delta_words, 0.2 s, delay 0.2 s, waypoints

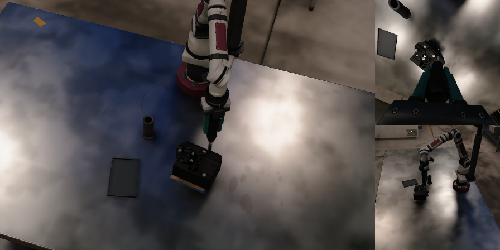R 148 1342 999, 1 100 -1, 97 -1 23, 32. Camera 1568, 4 80 60, 100 -5 0

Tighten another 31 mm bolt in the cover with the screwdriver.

R left 2 up 19 near 5 ccw 1 close 31
